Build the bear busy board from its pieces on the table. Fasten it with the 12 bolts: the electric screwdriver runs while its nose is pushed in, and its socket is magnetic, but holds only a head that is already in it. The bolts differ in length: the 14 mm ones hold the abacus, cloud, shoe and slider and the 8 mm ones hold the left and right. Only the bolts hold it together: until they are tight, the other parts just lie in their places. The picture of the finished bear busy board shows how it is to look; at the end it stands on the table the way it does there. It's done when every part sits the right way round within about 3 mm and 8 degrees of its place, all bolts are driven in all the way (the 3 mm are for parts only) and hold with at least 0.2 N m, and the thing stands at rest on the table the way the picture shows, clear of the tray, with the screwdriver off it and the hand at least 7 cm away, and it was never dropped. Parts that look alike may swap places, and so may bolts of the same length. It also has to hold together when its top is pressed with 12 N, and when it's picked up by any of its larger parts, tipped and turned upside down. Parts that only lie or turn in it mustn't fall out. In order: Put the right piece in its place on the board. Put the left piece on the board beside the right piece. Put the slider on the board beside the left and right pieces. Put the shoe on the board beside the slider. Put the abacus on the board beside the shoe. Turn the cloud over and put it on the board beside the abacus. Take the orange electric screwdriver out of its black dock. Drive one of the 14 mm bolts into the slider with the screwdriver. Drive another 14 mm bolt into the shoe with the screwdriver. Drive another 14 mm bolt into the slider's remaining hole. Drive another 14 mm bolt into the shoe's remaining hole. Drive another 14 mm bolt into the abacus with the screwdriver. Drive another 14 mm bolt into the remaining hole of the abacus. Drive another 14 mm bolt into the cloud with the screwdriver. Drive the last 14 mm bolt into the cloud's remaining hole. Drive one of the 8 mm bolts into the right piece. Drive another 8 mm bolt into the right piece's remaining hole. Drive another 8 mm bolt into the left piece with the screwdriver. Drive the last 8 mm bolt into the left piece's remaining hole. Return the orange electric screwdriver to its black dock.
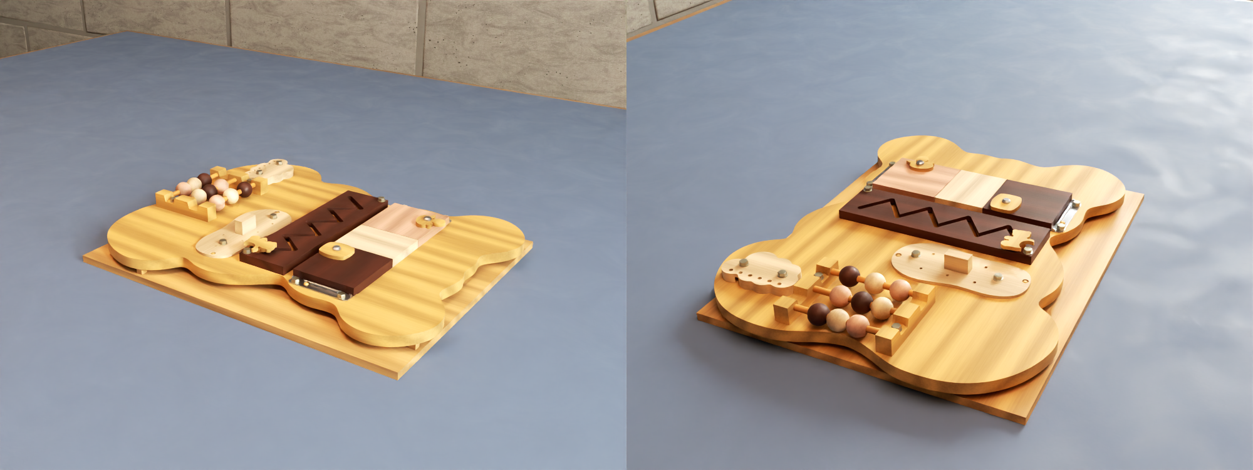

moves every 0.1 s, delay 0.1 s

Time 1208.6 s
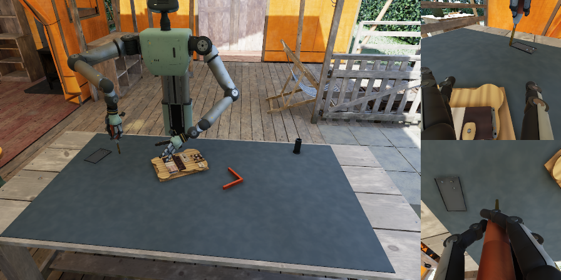C531 R363697595490599492593507465025t500488643i523491643m500530647r477499645e315597633 L427721594413533464463503593126t500576645i523398630m500426647r477398629e539657668

R547498503500492500500r500495498e539479468 L549500512498484505500
R546497503500492500500 L548498513498485505500e519492535
R550497502500492500500 L547497512498485505500
R552497502500492500500e545501478 L540497510497487504500
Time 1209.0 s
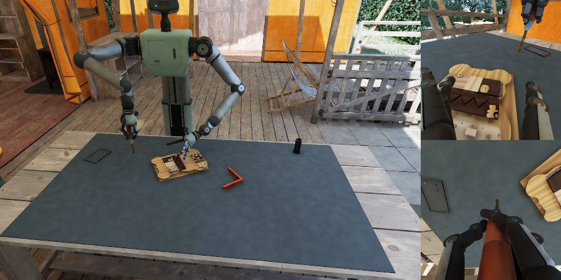C531 R385697595490599491597507477025t500488643i523491643m500530647r477498646e333592621 L449721599421526444442501582126t500576645i523398630m500426647r477398629e549652685

R552500504500491501500e551495479 L531501509498490503500
R550497502499492500500 L522500506499493503500
R546497503499492500500t500524486e543497488 L515501504499495502500
R539501504500493500500 L507501504499497501500
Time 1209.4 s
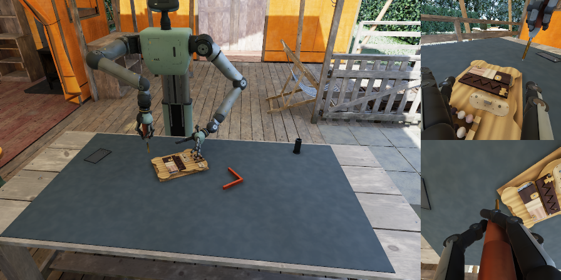C531 R408697596490599490599509489025t500488642i523491643m500530647r477498646e354591613 L462721601429522433432500573126t500576645i523398630m500426647r477398629e550650692

R532503502500494500500
R523507502500496500500
R513509503
R505508502499499499500
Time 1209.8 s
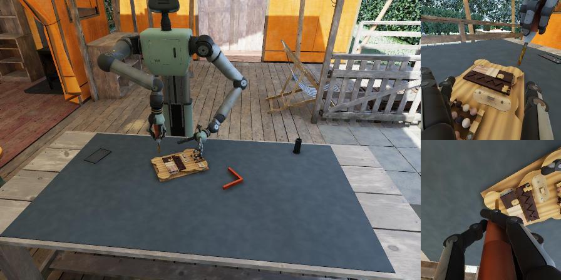C531 R421700596490599489599510497025t500488643i523491643m500530647r477498646e365594611 L464721602430521432430500572126t500576645i523398630m500426647r477398629e551651693

R501506502
R499503502
R500500502500500500500
Rr500495497
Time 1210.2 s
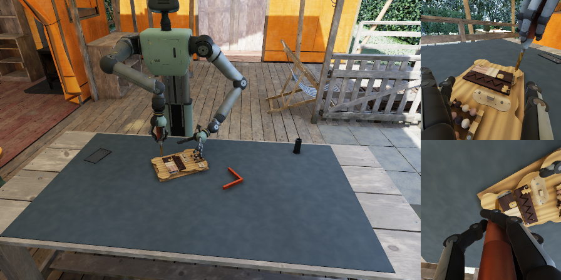C531 R422703597491599489600509498025t500488643i523491643m500530647r477498646e365595612 L464721602430521432430500572126t500576645i523398630m500426647r477398629e551651693

hold
hold
hold
Rr500496499
hold
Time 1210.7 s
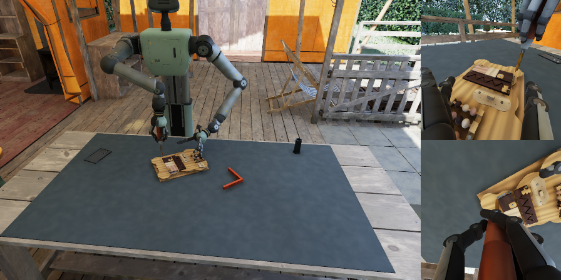C531 R422703597491599489600509498025t500488643i523491643m500530647r477498645e365595612 L464721602430521432430500572126t500576645i523398630m500426647r477398629e551651692

hold
Rr500495498
Rr500495497
hold
hold
Rr500496498
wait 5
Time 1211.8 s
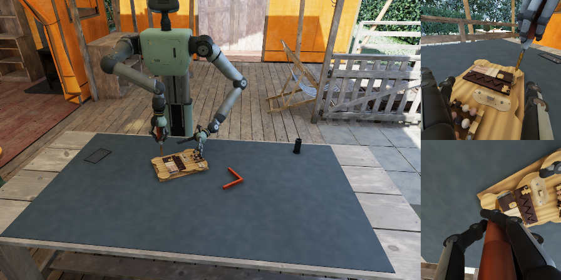C531 R422703597491599489600509498025t500488643i523491643m500530647r477498645e365595612 L464721602430521432430500572126t500576645i523398630m500426647r477398629e551651692

hold
hold
hold
hold
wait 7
